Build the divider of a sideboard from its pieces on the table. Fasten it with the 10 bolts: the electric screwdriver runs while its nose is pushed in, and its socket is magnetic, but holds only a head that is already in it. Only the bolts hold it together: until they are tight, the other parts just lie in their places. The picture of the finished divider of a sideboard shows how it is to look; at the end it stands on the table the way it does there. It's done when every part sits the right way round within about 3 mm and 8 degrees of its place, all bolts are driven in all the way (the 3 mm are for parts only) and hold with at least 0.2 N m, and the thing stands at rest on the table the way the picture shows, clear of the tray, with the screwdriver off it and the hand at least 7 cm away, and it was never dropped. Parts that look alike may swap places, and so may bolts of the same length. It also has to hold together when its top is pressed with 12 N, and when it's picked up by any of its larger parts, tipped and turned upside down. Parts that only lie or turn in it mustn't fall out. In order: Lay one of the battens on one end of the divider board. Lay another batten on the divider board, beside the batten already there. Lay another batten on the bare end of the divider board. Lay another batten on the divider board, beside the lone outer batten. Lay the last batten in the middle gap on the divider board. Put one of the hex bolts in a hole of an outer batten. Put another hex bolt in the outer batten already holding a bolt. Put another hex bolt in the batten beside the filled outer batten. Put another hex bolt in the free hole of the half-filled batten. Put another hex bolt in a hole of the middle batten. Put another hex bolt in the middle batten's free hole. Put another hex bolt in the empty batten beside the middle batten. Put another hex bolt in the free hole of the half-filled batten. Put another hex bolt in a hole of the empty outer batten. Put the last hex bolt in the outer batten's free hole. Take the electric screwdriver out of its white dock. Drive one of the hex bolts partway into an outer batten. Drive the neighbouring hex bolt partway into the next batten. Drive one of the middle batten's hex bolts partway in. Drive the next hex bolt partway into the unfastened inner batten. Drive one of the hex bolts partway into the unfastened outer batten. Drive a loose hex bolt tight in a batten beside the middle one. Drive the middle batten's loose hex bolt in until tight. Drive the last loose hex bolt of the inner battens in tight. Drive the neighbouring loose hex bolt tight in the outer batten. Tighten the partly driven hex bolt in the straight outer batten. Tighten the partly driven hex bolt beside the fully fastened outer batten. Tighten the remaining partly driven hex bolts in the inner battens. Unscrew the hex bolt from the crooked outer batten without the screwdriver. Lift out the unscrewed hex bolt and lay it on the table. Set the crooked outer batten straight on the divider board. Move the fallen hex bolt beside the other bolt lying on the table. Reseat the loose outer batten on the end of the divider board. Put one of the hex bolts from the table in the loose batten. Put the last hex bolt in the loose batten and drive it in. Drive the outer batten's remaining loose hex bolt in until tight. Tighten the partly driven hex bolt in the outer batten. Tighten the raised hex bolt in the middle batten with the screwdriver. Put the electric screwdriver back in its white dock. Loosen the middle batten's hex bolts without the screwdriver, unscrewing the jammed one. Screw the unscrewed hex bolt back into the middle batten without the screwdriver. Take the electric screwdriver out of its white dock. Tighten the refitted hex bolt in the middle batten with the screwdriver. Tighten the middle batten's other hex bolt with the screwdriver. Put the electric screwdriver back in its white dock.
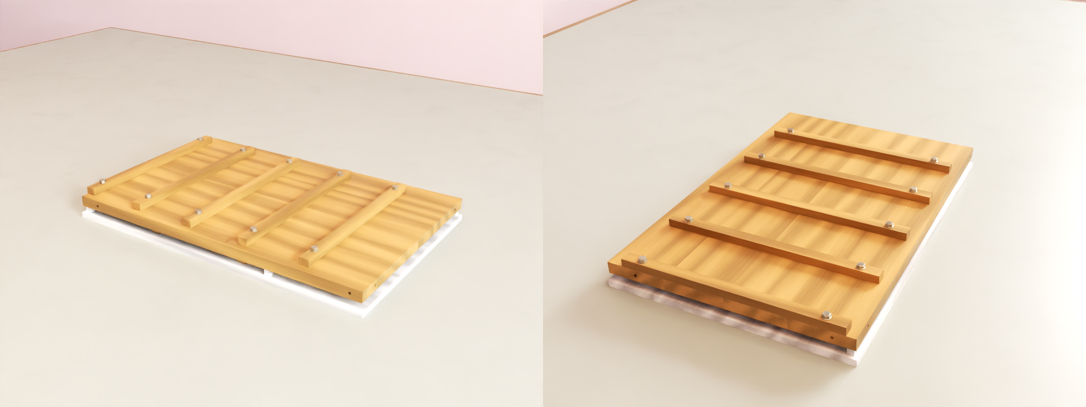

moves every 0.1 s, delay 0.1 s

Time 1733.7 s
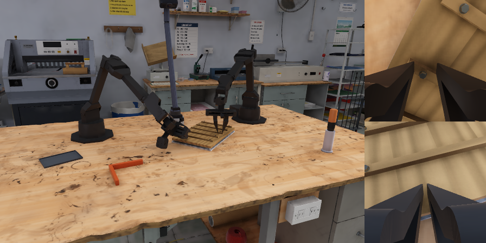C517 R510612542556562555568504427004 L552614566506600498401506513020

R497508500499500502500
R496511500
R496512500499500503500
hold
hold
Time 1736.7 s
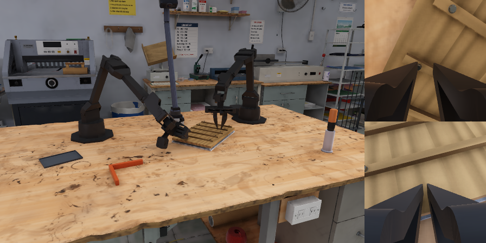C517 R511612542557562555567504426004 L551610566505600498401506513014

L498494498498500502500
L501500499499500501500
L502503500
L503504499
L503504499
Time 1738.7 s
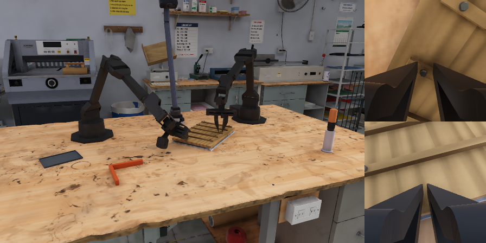C517 R511612542557562555567504426004 L552614566505600498401505514014

hold
L497492498498500502497
hold
hold
hold
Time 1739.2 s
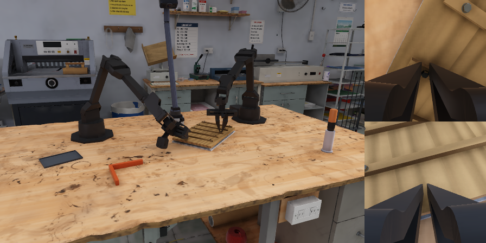C517 R511612542557562555567504426004 L553614566505600498401505513006

hold
R494512501
L495491497498500502504
hold
L495491497498500502507
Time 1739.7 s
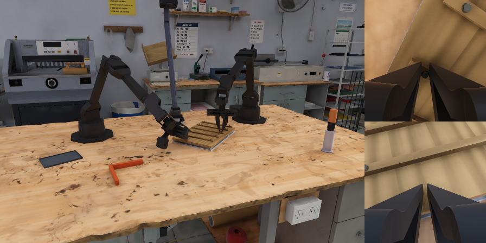C517 R511612542557562555567504426004 L553614566505600498401505513007

hold
L495491498498501502505
L494491497497501502507
hold
L495491497497500502505
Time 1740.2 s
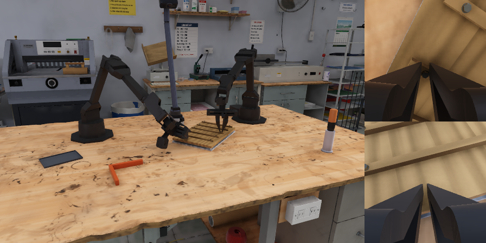C517 R511612542557562555567504426004 L553614566505600498401505513007

L495492498498500502507
L495491498498500502505
L495491498498501502507
L495491498498501502505
hold
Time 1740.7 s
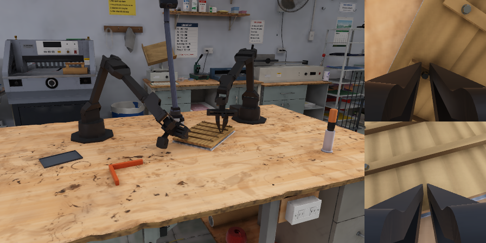C517 R511612542557562555567504426004 L553614566505600498401506513007

L495491497
L495491497498500502507
L495492497497491502500
L495492497496471503505
L495492497495452503500
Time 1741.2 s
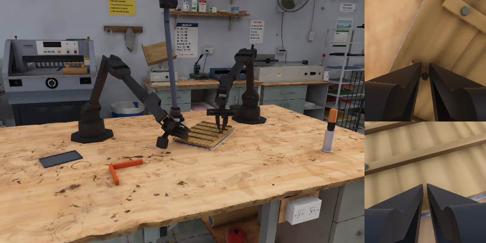C517 R511612542557562555567504426004 L553614566505600498400505508007

L495492498495441504500
L494491498495439504500
L492491500495439504509
R503491499499500498500 L498493497498500501500
hold
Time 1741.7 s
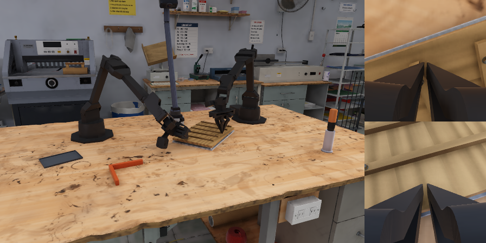C517 R511612542557562555567504426004 L554614565506600497429502430003

hold
hold
hold
hold
hold
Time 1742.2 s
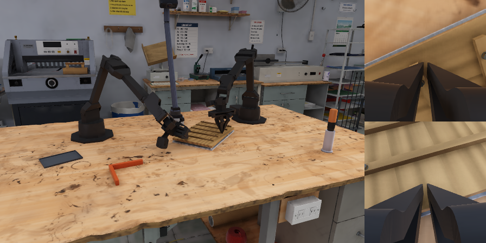C517 R511612542557562555567504426004 L554614565506600497413503450003

L498494498499500501517
hold
hold
hold
hold
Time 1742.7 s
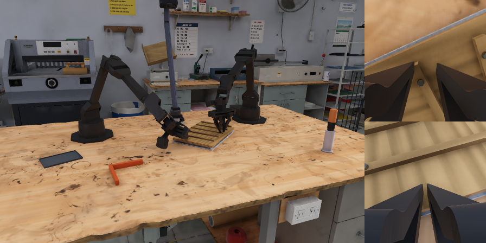C517 R511612542557562555567504426004 L554614566506600497413504450020

hold
hold
hold
hold
hold
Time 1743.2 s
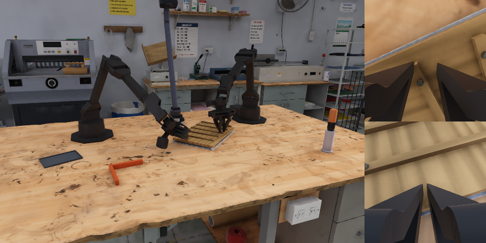C517 R511612542557562555567504426004 L554614566506600497413504450020

hold
hold
hold
hold
hold
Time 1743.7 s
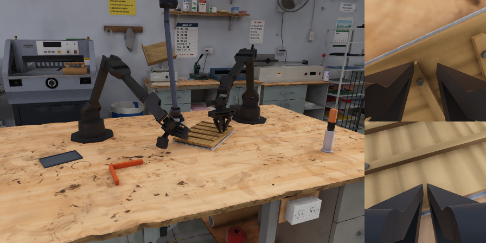C517 R511612542557562555567504426004 L554614566506600497413504450020

R502493499
R501498499499500500500
R498504499500500501500
R497508500500500502500
R496511500499500502500
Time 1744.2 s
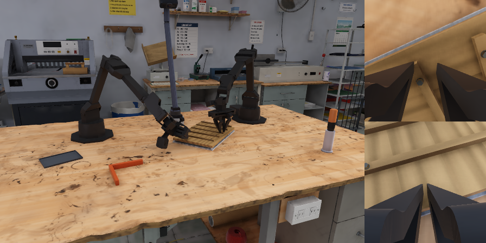C517 R511612542557562555567504426004 L554614566506600497413504450020

hold
R495512500
R495512500499499503500
hold
hold
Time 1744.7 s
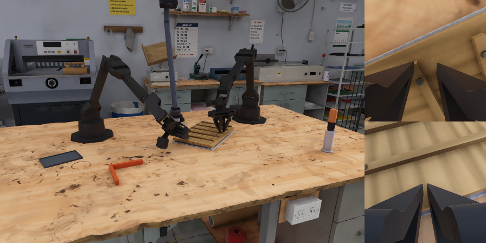C517 R511612542557561554567504426004 L554614566506600497413504450020

hold
hold
hold
hold
hold
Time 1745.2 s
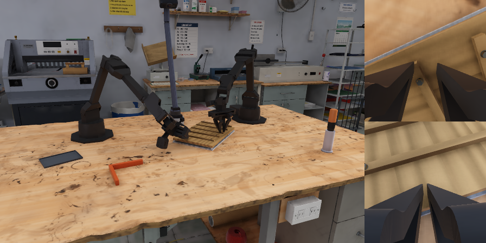C517 R511612542557561554567504426004 L554614566506600497413504450020

hold
hold
hold
hold
hold
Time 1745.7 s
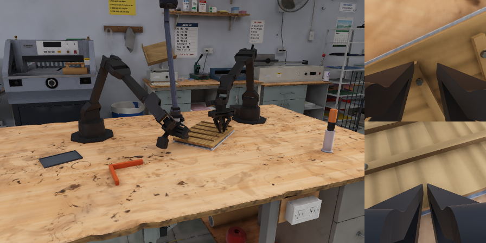C517 R511612542557562554567504426004 L554614565506600497413504450020

hold
hold
hold
hold
hold
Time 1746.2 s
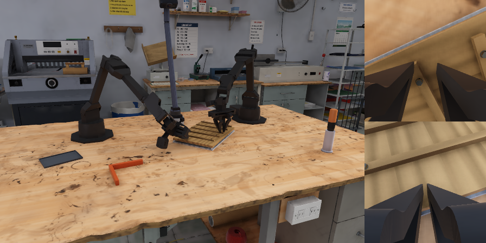C517 R511612542557562554567504426004 L554614565506600497413504450020

hold
hold
hold
hold
hold
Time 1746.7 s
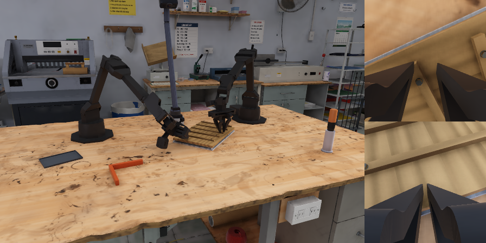C517 R511612542557562554567504426004 L554614565506600497413504450020

hold
hold
hold
hold
hold
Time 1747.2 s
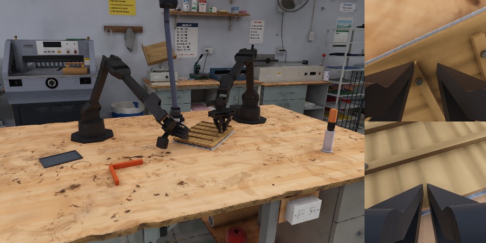C517 R511612542557562554567504426004 L554614565506600497413504450020

hold
hold
hold
hold
hold
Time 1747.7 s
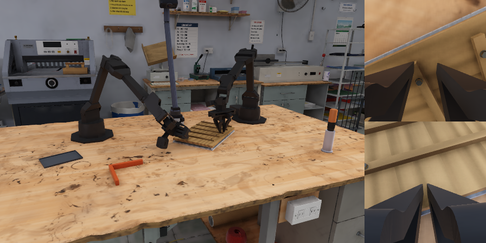C517 R511612542557562554567504426004 L554614565506600497413504450020

hold
hold
hold
hold
hold
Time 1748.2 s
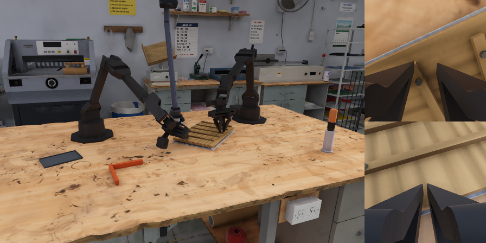C517 R511612542557562554567504426004 L554614565506600497413504450020

hold
hold
hold
hold
hold
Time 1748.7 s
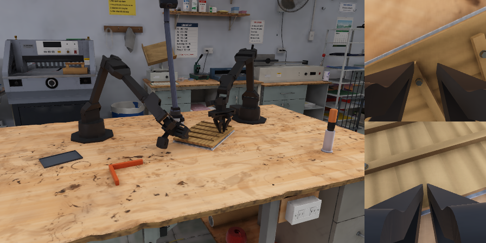C517 R511612542557562554567504426004 L554614565506600497413504450020

hold
hold
hold
hold
hold
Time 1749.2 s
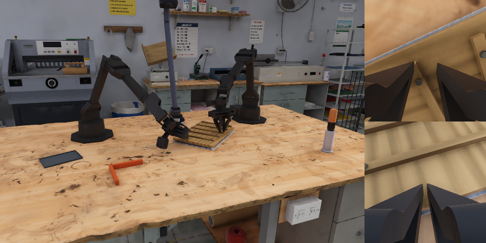C517 R511612542557562554567504426004 L554614565506600497413504450020

hold
R494511501
R498500500499499501500 L497490497498500502500
R502485499499500497500 L497485496497500502505
R504475499499500496500 L497481496
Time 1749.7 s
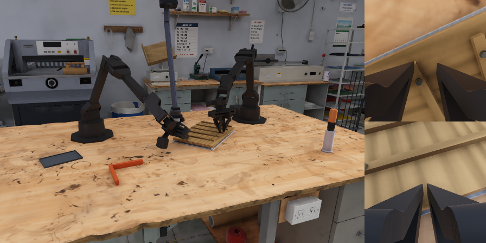C517 R511612542557562554567504426004 L554614566506600497413504450022

R504468499 L497477496497499503512
R504462499 L496471496496495503500
R504462498 L495467498496489504521
R504467498 L495463500496483504500
R504473498 L495461502496480504518
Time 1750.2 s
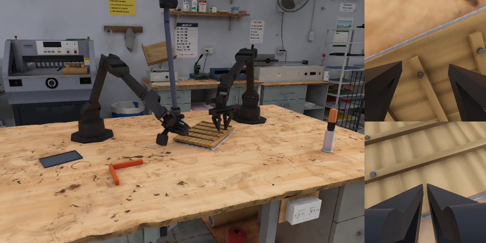C517 R511607542557561555567505426004 L554610566506600498416504446046

L495463502496482504500
L495468501496485503500
L496474500497490503500
hold
hold
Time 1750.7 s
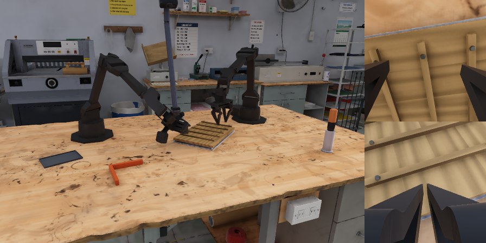C517 R511605542557561555567504426004 L554602568505600498432502427064

hold
hold
hold
hold
hold
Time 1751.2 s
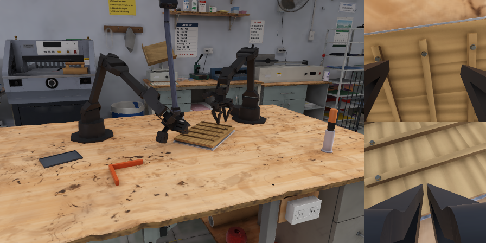C517 R511605542557561555567504426004 L554602568505600499432503426064

hold
hold
hold
hold
hold
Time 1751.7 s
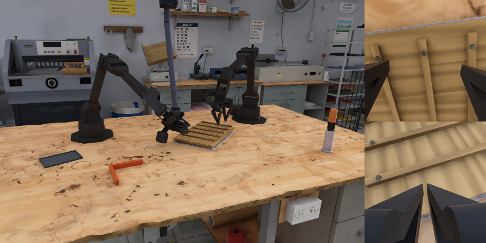C517 R511605542557561555567504426004 L554602568505600499432503426064

hold
hold
hold
hold
hold
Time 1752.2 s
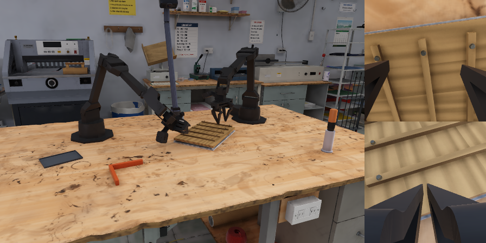C517 R511605542557561555567504426004 L554602568505600499432503426064

hold
hold
hold
hold
hold
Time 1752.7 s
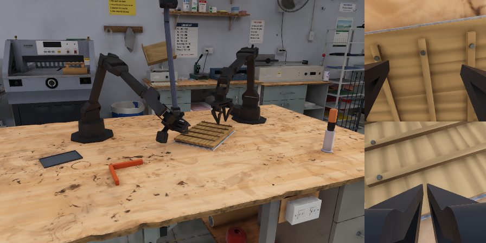C517 R511605542557561555567504426004 L554602568505600498432503426064

hold
hold
hold
hold
hold
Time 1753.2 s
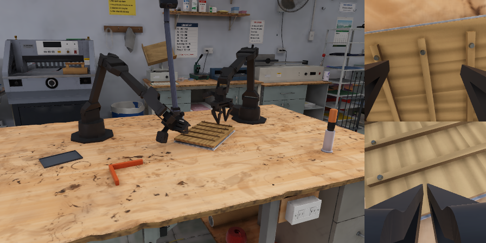C517 R511605542557561555567504426004 L554602568505600498432502426064

hold
hold
hold
hold
hold
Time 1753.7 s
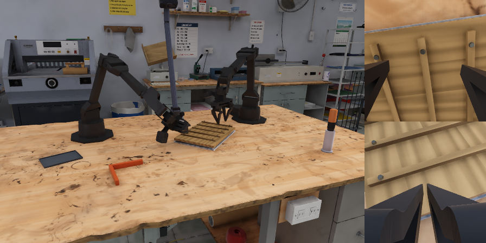C517 R511605542557561555567504426004 L554602568505600498432502426064

hold
hold
hold
hold
hold
